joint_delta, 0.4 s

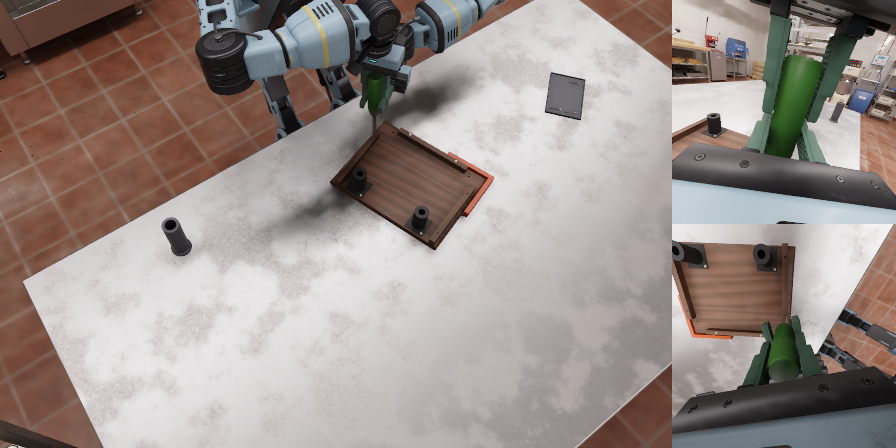R joints 131 31 -89 112 -81 91 -42, 451 -95 979, 4 2 -100, -84 -54 -4, 33. L joints 100 26 -101 121 -32 -41 -82, 461 -107 943, 54 -84 -1, -84 -54 -4, 33. Torso joints 374. Base. Camera 1117 -696 1961, -39 29 -88, 59 81 1

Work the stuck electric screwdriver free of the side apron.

R491510499517476477509467 L489498502492490504506467 B500500500
